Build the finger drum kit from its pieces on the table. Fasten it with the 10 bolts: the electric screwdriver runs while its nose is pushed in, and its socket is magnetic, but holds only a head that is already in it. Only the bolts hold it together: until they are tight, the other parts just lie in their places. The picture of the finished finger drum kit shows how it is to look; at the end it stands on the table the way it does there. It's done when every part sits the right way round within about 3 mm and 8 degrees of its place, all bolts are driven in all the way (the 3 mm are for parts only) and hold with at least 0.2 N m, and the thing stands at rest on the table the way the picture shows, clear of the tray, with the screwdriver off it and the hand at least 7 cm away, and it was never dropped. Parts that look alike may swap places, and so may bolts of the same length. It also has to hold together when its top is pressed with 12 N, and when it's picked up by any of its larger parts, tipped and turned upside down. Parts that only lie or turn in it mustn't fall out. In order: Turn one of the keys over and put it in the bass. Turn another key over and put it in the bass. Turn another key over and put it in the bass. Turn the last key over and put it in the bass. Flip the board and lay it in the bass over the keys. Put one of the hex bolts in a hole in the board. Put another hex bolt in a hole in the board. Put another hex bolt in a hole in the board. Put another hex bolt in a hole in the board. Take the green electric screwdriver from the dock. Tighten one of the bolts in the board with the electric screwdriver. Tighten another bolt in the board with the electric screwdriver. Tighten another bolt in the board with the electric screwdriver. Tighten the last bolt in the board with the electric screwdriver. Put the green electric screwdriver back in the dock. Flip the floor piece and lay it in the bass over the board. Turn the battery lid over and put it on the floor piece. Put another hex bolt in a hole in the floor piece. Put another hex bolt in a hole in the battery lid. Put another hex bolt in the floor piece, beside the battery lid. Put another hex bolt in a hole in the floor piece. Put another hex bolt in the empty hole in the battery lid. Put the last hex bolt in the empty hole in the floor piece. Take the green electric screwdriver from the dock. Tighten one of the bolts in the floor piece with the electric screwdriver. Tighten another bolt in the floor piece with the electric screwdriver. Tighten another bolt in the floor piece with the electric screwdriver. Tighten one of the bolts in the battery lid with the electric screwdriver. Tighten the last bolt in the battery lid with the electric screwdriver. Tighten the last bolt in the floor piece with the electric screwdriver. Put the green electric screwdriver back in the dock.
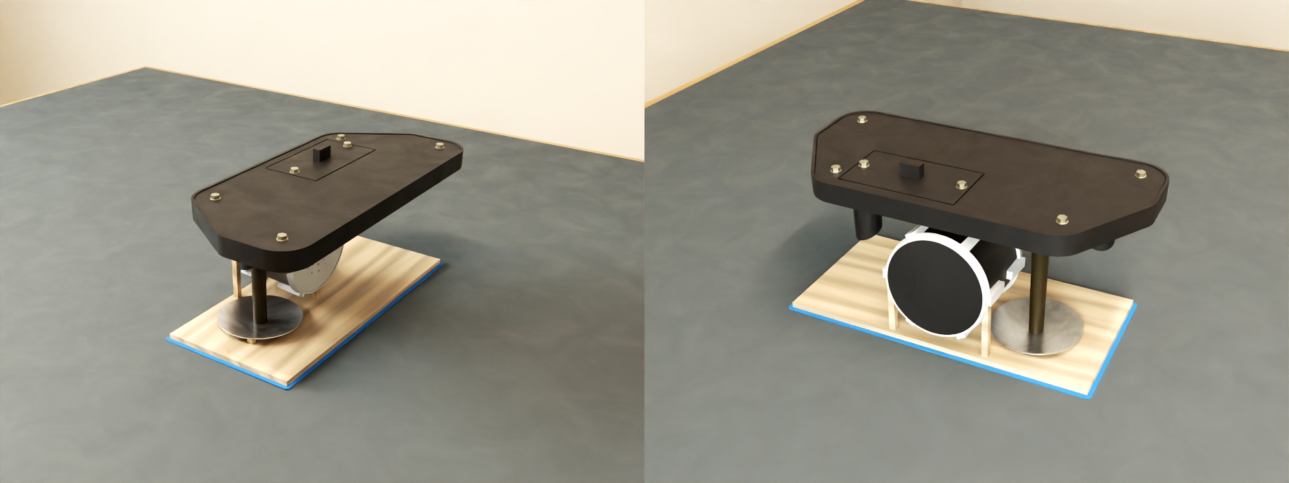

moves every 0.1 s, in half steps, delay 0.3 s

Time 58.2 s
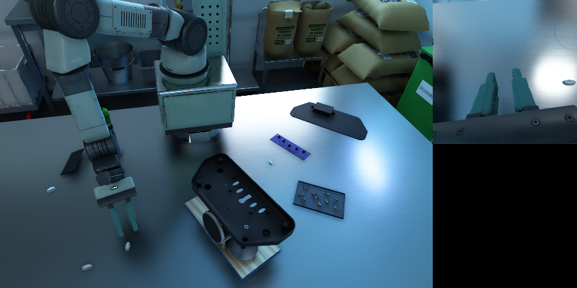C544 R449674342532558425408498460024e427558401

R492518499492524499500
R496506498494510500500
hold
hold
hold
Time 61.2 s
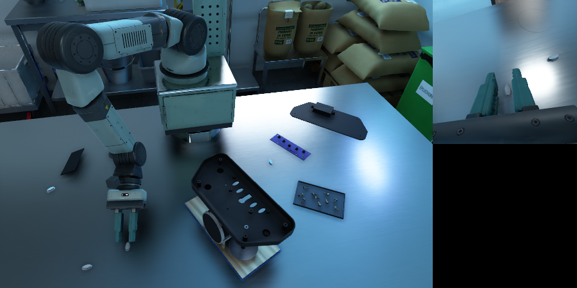C544 R445683342504548413400500496024e427575394

hold
hold
R500500500500500500482
hold
hold
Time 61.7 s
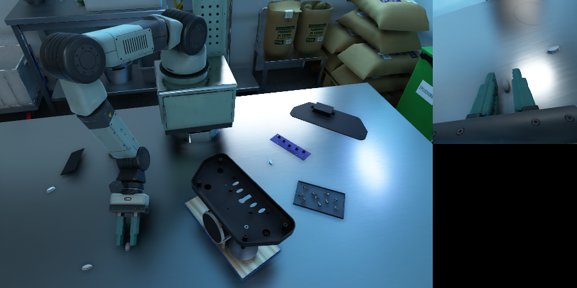C544 R445688342501548412400500499024e427580393

hold
hold
R499500498500500500497
hold
hold
hold
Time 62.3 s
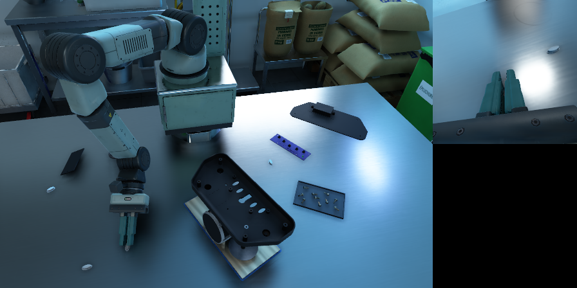C544 R445688342501548412400500499008e427580393

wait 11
R500492500
R500478500
R501474502510496502500
R501488507531486508500
R499502511547478512500
R497508515554476514500
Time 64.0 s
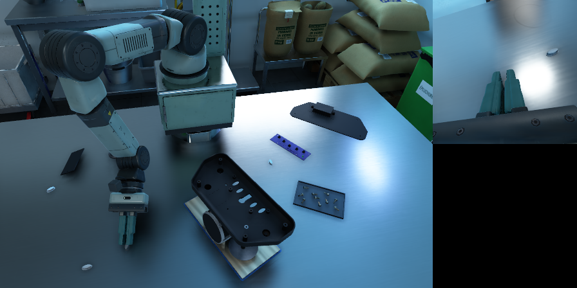C544 R445685342501548412400500499008e427577393

R499510517555476516500e557434499
R500508518557474515500e559450495
R497508521555474516500
R493506522554472517500
R491504521551468517500
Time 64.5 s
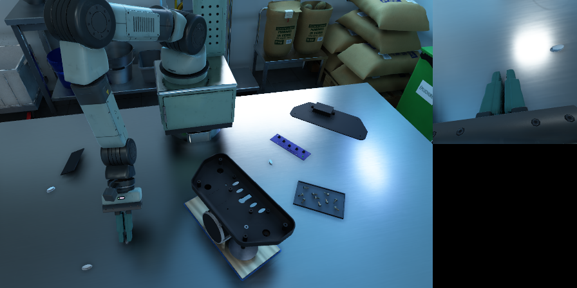C544 R445685345507579439402493479008e438559394

R488502520548462517500
R490502522541456515500
R490502522529448512500
R489502518518444511500e495512497
R487502516513442515500
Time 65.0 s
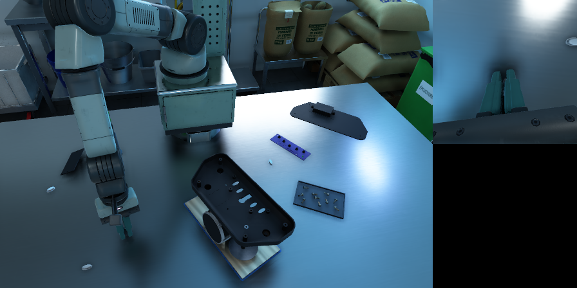C544 R443687350504599485414495449008e435557397

R488502513511444519500
R485502513511448528500
R483500511513452537500
R482498510512456542500
R484498509512458545500
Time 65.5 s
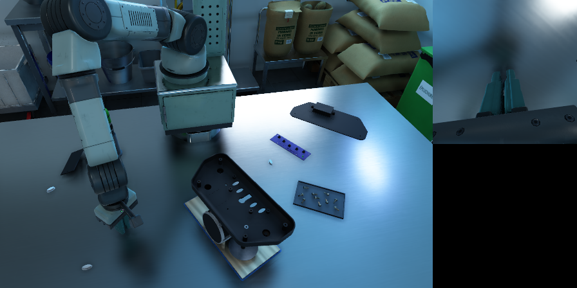C544 R440687354492600502451498413008e435559395

R484496506511462543500
R487502506509470535500
R493514504505482522500
R497518503503492510500
hold
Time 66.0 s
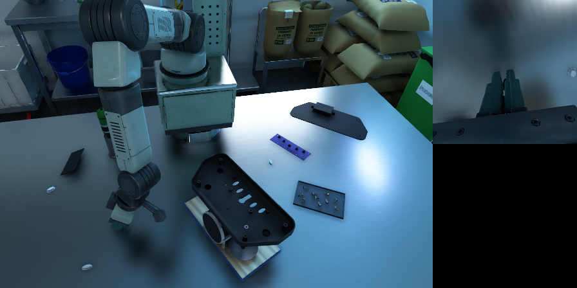C544 R435687357455589502492498400008e458559386

hold
hold
hold
hold
R500500500500500500514
hold
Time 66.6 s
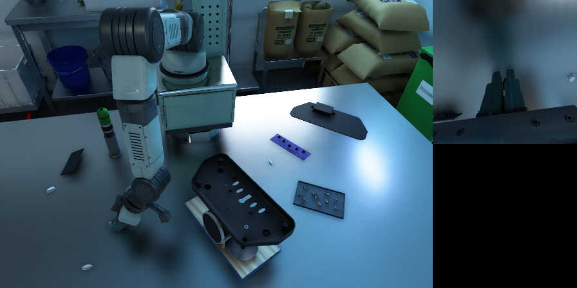C544 R434689357446584500501501400008e464563383

hold
hold
hold
hold
hold
hold
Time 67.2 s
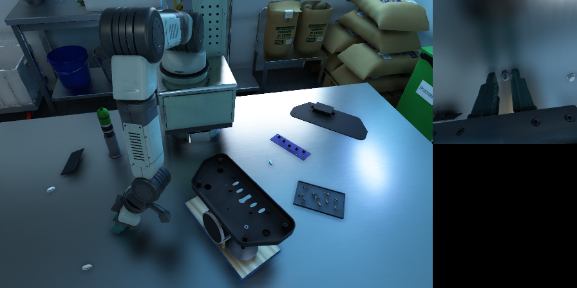C544 R434689357446584500501501400022e464563383

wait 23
R500492500
R500484500500498500500
R500486497500480497500
R500492494502460493504
R500496494505448490500
R500498494507442489500
R503498495507440489500
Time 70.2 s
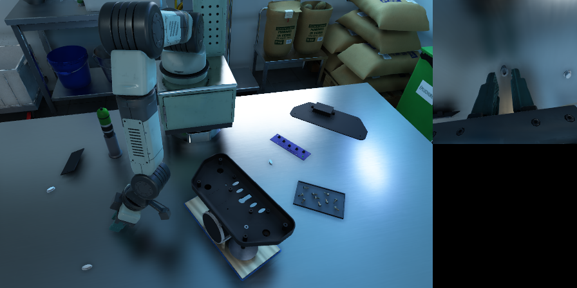C544 R434687357446584497507501400022e464560385

R502500496507440489500
R502500496507440489500
R505500496508440491500
R504498499509438492503
R504498499508438494500
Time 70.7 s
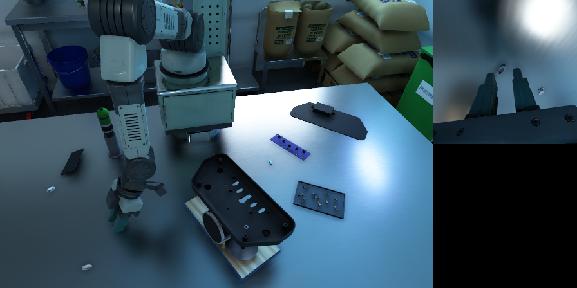C544 R434687356462590477557503418026e458554388

R503498497509438495500
R503500497512438495496
R503500500512440495500
R501500504512440498500
R501500504510440499506
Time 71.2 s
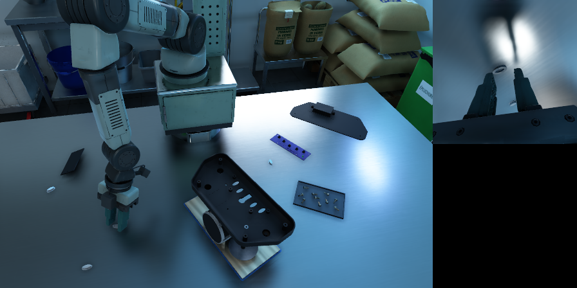C544 R435686355482593469590503457029e444552394

R503498503511440501514
R501498502513440502500
R500498503511440504500
R500498506510442505494
R498498504510442505500
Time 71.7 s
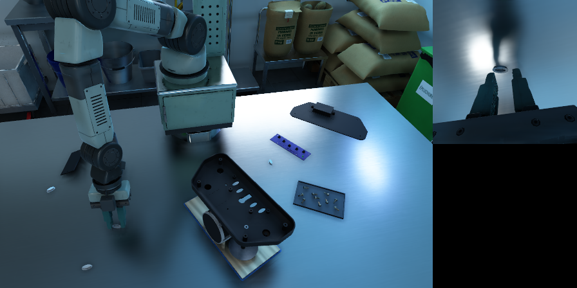C544 R436686356502597476598503519025e437552398

R498498501509438508500
R497500503509438508500e511504491
R497500503508442509500
R497500503508442509500
R497498503508442509500
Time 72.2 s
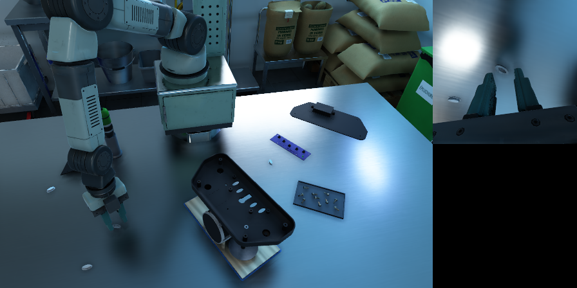C544 R436686357507599489571503570025e436553398

R497500503506448508500
R497500503504460507500
R498498501502472506500
R498498501503486503500
hold
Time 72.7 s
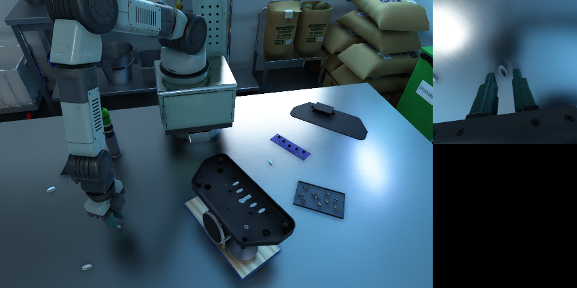C544 R435685358502600499525501597025e439554396

R500500500500500500500
hold
hold
hold
hold
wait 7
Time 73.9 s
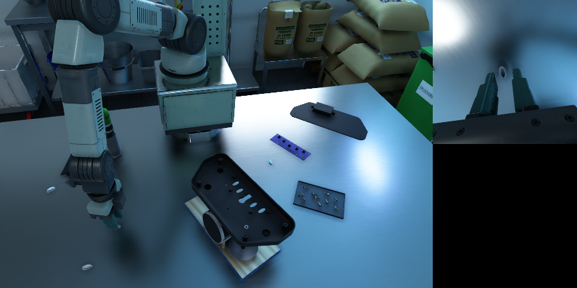C544 R434685358500600500512500599025e440554396

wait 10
R500502500
R500510497
R499522496
R499526496
R500524497
R500514497
hold
R500502500
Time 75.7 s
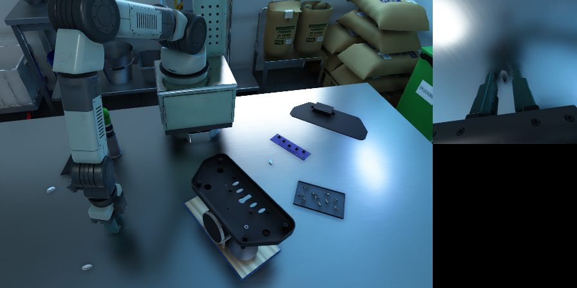C544 R434690357500600500512500599025e439557394

R500502500500500500483
R500500500
hold
hold
hold
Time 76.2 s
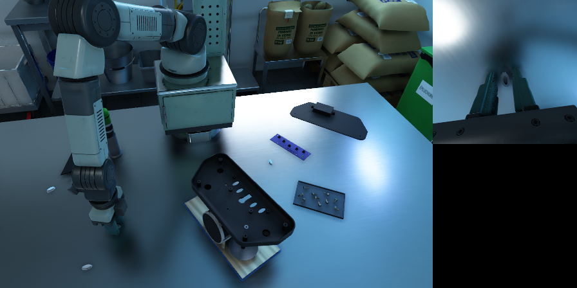C544 R434691357500600500512500599025e439559393

hold
R500500500500500500496
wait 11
R500490500
R499472498
R511450501500496500500
R538430505500490500500
R556418507500486500500
R560414509500486500500
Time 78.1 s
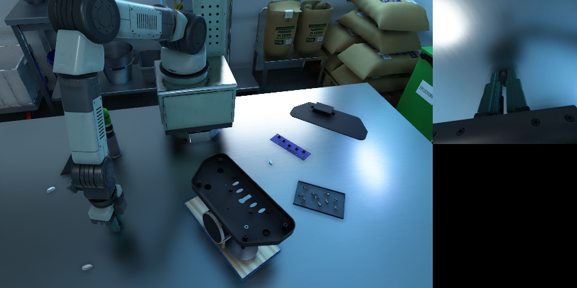C544 R434688357500600500512500599011e439557394

R563414512502484499500
R566416512502482499500
R570422511502482499500
R574430510502482499500
R583442508500480500500
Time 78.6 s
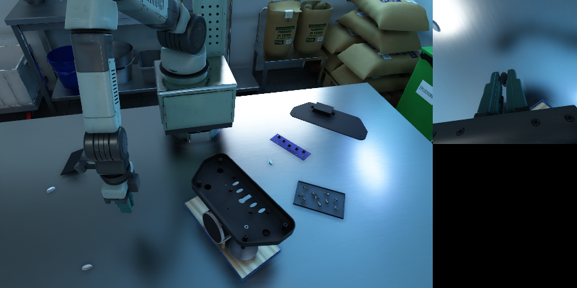C544 R448667359500600500500500600011e448539402

R596454505500476500500
R600472507502476499500
R606490510502476499500
R608502513500474500500
R609506515500474500500
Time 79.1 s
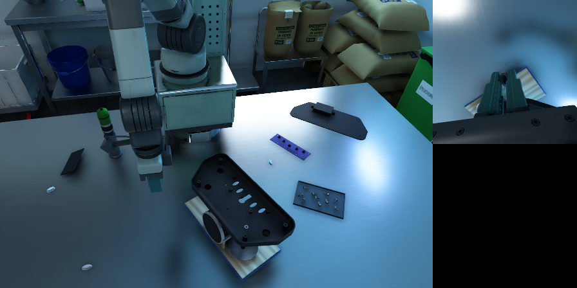C544 R470649362500600500481500598011e460526411

R609510517500474500500
R602518518499474498500
R599522521499474498500
R594524525500476500500
R575522520500482500500
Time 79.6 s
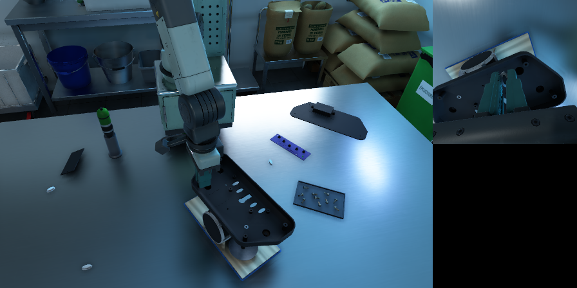C544 R499649365500600500458500591011e474526409

R547524512500488500500
R521518506
R507508502
hold
hold
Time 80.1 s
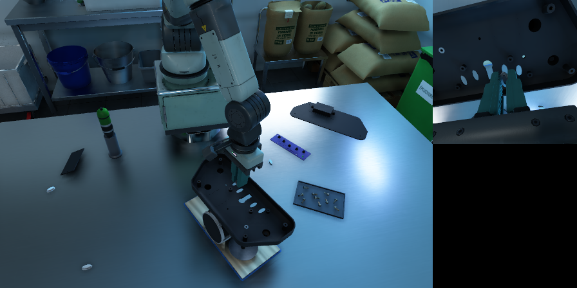C544 R520655370500600500442500581011e487530405

hold
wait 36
R498508501
R498520501500498500500
R498528501501496502500
R497530500
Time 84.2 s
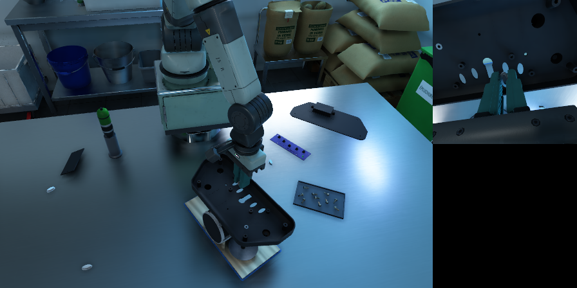C544 R521656371500600500442500581011e488531404

R497522500
R497510500
R500504500
R501504502
R500504500
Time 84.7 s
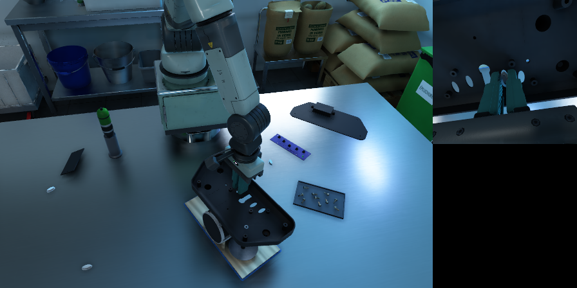C544 R520663371499600501440499580011e490535401

R500504500
R502504499
R502504499
hold
hold
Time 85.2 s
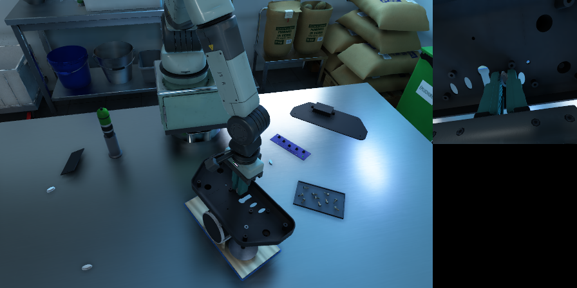C544 R520664371499600500440499580011e490536400

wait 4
R500502500500500500515
R500502500500500500504
hold
hold
R500500500
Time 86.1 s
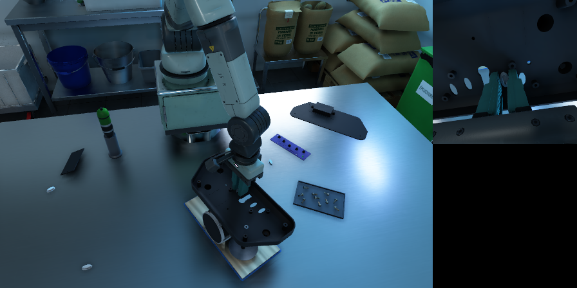C544 R520664371499600501440499580021e490536400

R500496500
R500492500
R500490500
R500492500499500498500
hold
